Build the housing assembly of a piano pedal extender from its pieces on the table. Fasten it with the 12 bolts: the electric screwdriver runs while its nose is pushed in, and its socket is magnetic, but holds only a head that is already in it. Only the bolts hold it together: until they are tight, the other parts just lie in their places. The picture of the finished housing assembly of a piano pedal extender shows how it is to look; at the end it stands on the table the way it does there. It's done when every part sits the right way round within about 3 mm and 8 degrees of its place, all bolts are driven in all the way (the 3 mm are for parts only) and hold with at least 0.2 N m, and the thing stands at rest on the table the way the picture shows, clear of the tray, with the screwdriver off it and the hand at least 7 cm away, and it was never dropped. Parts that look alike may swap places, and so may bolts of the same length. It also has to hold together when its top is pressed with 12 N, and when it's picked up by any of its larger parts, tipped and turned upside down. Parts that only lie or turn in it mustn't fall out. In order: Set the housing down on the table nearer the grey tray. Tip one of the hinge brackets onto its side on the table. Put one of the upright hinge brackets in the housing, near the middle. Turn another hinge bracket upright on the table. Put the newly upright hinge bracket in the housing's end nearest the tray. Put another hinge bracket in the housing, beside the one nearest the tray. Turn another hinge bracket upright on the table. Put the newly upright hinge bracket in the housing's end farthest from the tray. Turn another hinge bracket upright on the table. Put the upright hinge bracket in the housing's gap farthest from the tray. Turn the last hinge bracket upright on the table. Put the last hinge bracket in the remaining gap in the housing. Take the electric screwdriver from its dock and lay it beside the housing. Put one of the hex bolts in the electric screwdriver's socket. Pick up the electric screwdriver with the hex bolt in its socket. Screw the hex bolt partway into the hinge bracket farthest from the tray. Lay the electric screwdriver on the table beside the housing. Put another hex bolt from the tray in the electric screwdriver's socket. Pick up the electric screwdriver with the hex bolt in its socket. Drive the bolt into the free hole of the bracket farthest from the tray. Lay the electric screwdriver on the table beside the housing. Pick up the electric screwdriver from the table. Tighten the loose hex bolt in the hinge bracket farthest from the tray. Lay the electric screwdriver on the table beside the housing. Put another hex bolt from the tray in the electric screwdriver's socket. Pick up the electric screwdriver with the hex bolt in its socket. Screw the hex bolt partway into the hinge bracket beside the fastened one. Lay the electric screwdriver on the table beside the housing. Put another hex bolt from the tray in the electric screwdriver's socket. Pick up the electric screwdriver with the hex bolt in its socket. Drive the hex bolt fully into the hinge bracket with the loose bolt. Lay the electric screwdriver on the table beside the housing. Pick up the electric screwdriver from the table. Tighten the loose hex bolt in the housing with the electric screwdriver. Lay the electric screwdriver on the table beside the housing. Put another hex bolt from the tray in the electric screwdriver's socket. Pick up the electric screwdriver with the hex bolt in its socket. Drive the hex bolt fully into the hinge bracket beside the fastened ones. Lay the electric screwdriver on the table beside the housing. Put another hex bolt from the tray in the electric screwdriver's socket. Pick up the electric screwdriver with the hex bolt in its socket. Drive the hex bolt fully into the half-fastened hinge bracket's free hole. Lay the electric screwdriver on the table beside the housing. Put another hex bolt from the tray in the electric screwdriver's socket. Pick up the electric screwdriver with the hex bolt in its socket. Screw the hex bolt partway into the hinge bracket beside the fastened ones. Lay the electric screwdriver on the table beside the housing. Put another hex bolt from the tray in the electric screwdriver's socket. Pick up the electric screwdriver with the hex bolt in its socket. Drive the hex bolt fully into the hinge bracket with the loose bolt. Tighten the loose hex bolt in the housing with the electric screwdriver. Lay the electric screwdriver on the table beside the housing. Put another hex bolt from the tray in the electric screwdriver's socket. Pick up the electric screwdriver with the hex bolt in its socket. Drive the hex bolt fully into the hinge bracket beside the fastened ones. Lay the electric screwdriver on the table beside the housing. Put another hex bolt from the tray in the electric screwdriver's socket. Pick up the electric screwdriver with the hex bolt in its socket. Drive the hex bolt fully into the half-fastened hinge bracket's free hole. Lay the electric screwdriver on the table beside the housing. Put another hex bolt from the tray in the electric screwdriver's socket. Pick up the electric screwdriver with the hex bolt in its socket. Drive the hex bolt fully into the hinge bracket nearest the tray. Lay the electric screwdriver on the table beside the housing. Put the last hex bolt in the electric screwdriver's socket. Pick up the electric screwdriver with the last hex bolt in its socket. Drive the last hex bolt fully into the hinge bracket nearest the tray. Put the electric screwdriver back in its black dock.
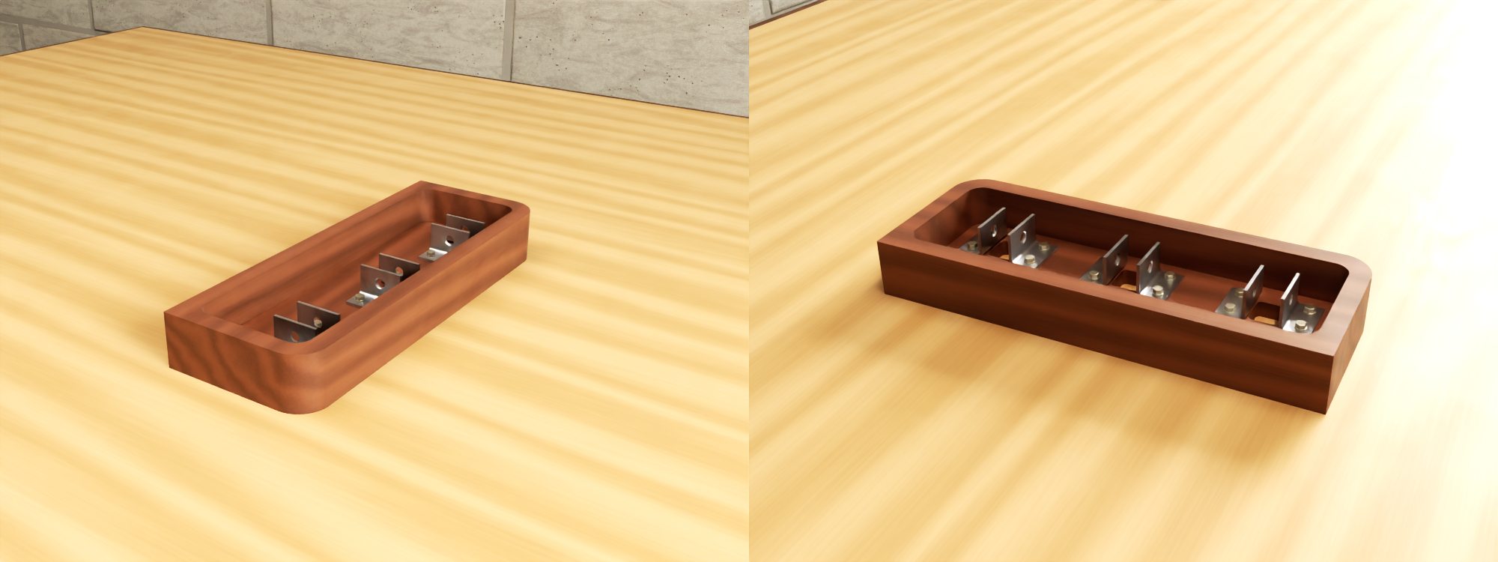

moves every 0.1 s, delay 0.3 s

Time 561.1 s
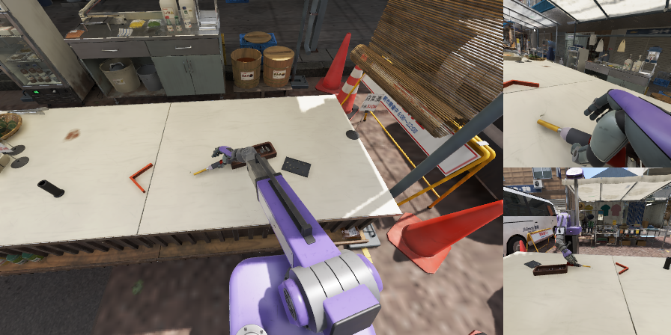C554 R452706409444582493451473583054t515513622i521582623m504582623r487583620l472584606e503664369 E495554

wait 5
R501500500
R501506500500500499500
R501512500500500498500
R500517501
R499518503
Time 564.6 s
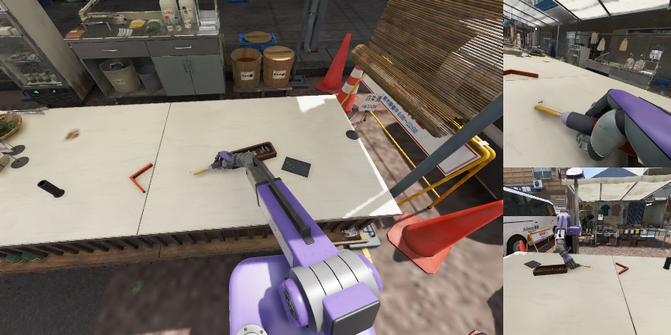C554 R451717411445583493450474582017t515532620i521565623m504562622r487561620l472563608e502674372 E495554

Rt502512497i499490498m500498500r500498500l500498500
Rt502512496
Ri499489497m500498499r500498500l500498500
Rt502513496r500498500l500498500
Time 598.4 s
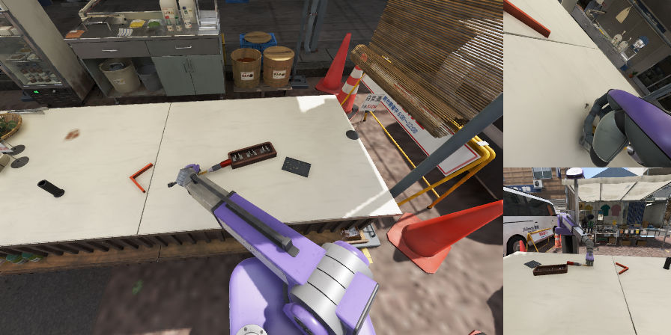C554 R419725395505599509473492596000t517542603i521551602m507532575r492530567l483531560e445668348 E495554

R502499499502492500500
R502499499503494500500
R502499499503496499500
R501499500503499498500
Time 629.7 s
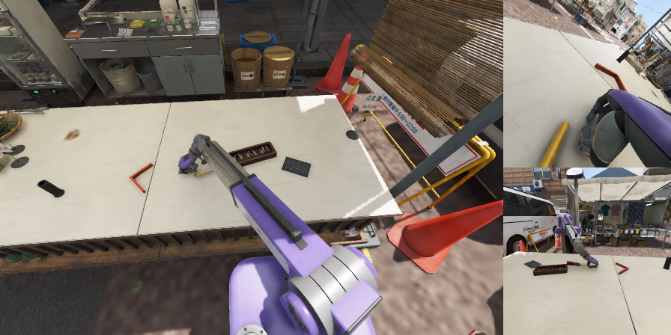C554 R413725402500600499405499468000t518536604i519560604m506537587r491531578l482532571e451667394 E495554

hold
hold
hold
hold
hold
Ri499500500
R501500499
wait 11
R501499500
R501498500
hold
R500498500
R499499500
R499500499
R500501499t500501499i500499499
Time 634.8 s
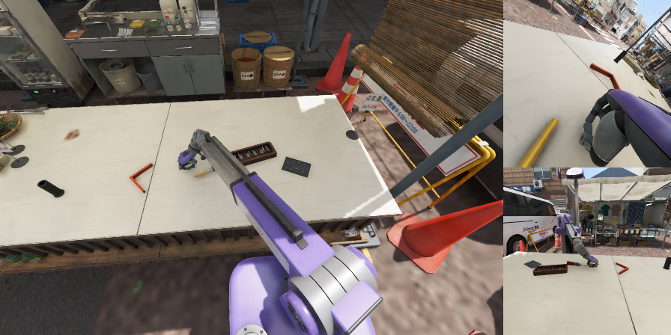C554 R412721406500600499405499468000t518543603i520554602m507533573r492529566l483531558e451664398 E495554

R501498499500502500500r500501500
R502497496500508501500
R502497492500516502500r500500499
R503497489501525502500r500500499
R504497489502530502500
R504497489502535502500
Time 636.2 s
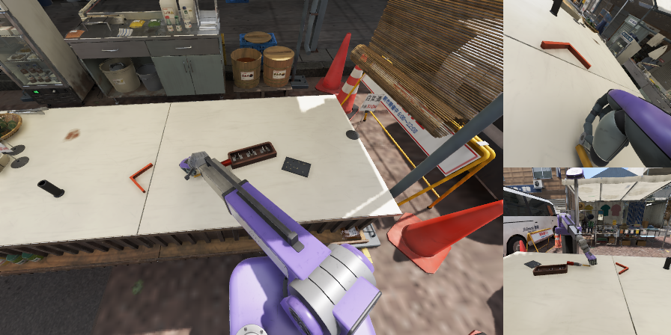C554 R415720398498600505420496560000t518543603i520554602m507533574r492530567l483531560e456663365 E495554

R502502490503530499500
R502504492503524499500
R502505494502516499500
R502504497501509499500
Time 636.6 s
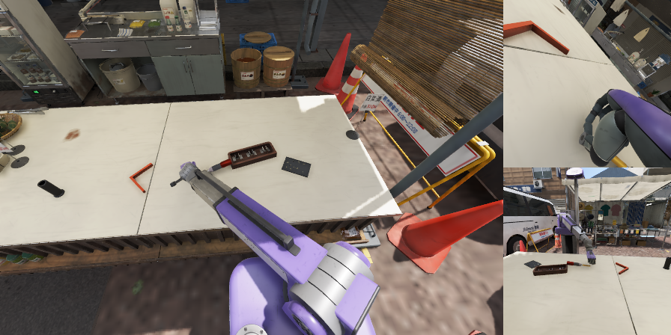C554 R416721394502600508455494589000t518543603i520554602m507533574r492530567l483531560e449664351 E495554

hold
R501499499
hold
hold
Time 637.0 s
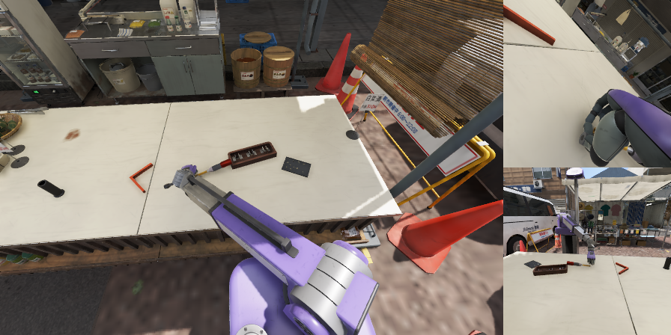C554 R416723392504599509473492596000t518543603i520554602m507533574r492530567l483531560e443666345 E495554

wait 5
R503501503
R505504507500499499500
R507505508
R506504505
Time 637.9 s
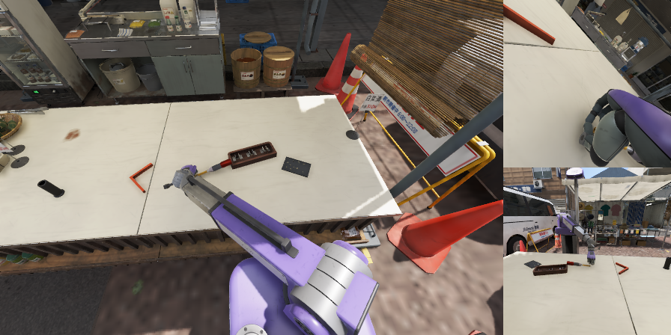C554 R416723392505599510473492596000t518543603i520554602m507533574r492530567l483531560e442666345 E495554

R504502502
hold
R501498500
hold
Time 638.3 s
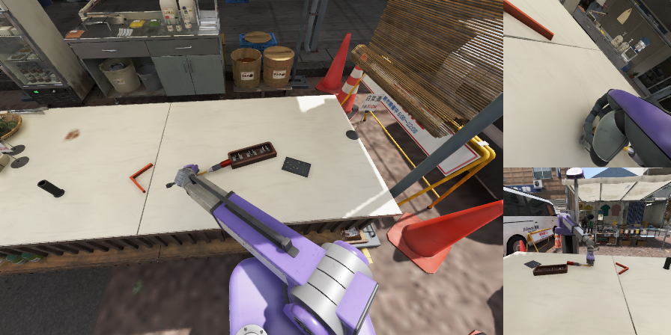C554 R418725394506599509472493596000t518543603i520554602m507533574r492530567l483531560e444668347 E495554

R501498500
hold
hold
R503500500
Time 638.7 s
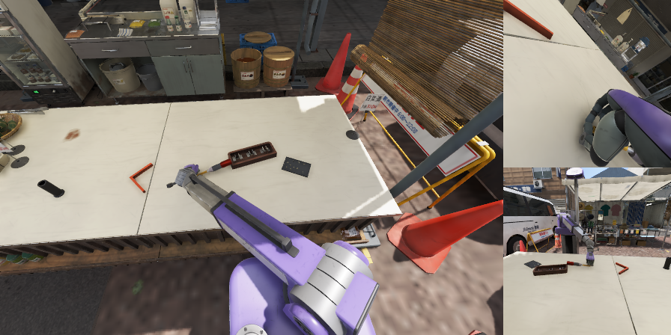C554 R418725394506599510472492596000t518543603i520554602m507533574r492530567l483531560e444668347 E495554

R504500501
hold
R502499501
R502499501500499500500
R502499501500498500500
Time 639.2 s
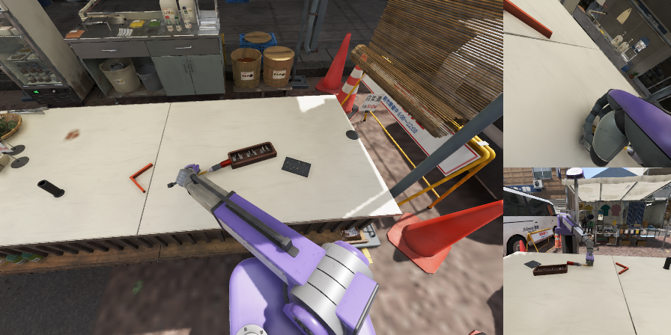C554 R419725395506599510472492596000t518543603i520554602m507533574r492530567l483531560e445668348 E495554

R501500500500495500500
R501500500500493500500t500502499
R502500500501492500500
R502499499502493500500
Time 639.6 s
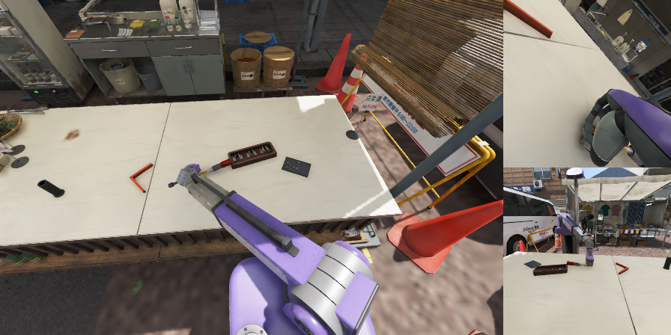C554 R419725395506599510471492595000t518543603i520554602m507533574r492530567l483531560e445668348 E495554

R502499499503495500500
R502499500503498499500
R502499500503499497500
R501499500502501496500
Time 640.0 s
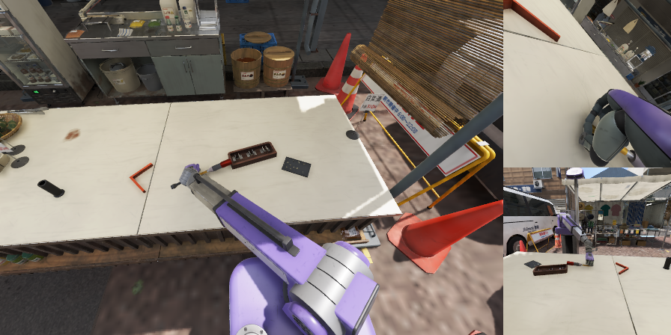C554 R420725395505599512462491592000t518543603i520554602m507533574r492530567l483531560e448668348 E495554

R501499500497502493500
R501499501491503491500
R501499501488504490500
R500499501487504492500
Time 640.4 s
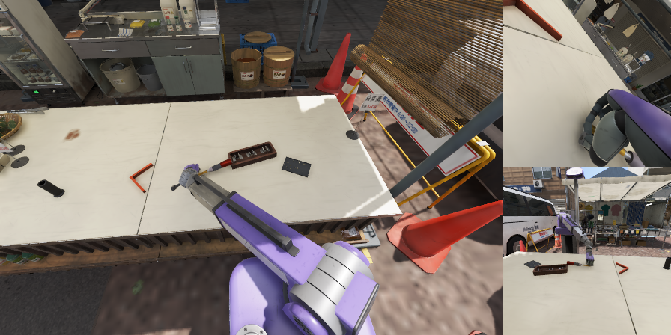C554 R420725395509598515461490591000t518543603i520554602m507533574r492530567l483531560e447669347 E495554

R500500501486504493500
R501500501485503494500
R501500501485504494500
R501499501486504494500
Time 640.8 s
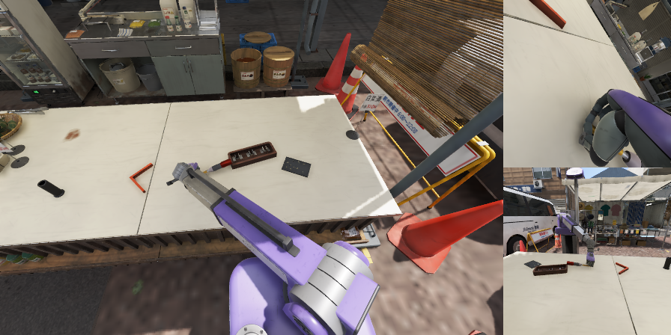C554 R420725395521598499465508593000t518543603i520554602m507533574r492530567l483531560e441665353 E495554

R501499501487504495500
R501499501488503496500
R501499500491502497500
R501499500496501499500t500501499i500499499
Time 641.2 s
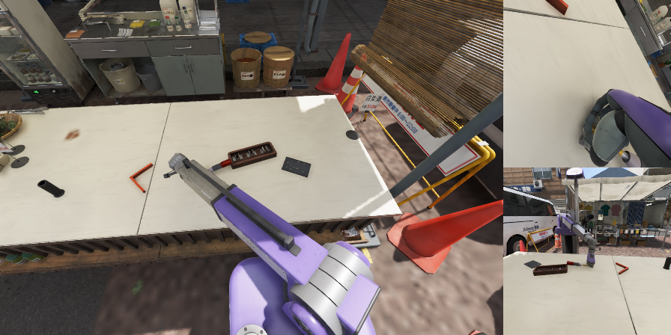C554 R420725394528594480471528591000t518543603i520554602m507533574r492530567l483531560e436662362 E495554

R501499499505499505500t500501500i500499500r500500499
R501499499511498510500t500499500i500501500r500499500l500499500
R501498498512498512500r499500500l499500500
R501499498509499511500t500498500i500502500r500500499l500501500
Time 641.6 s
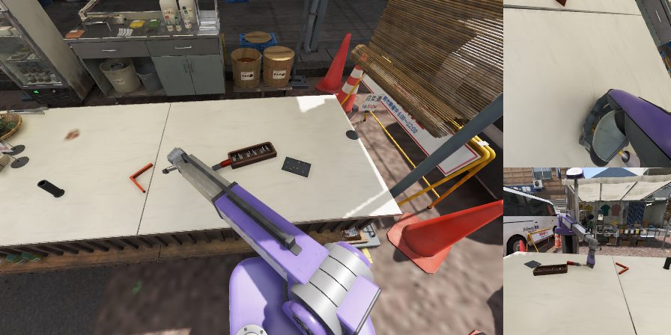C554 R420725394530591470474538589000t518542603i520554602m507533574r492530567l483531560e433661368 E495554

R501499498508499511500i500502501r500501500l500501500
R501499498508499510500t500494502i499506502m500501503r500500503l500500502
R501499498510498511500m500502506r500501507l500500508
R501499498511497510500m499503510r499501507
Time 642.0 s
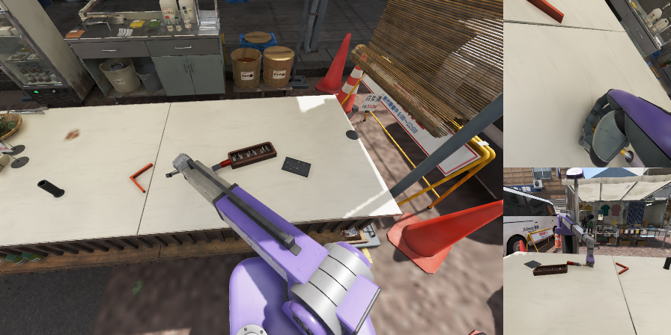C554 R420725394517597483468521592000t518541603i520555602m507533574r492529567l482531559e440662361 E495554

R502499498508498507500t500498500r499501507l500501507
Rr500501503l500501502
R501500500501500501500m500501502r500500502l500501502
Rm500501502r500500501l500501502
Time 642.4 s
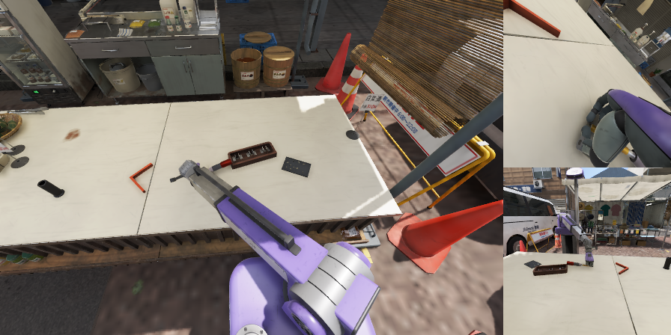C554 R420725394504600496463505593000t518536605i519560604m507535582r492531574l482531566e447665355 E495554

Rr500500501l500501503
hold
Rm500500501
hold
Ri499501501
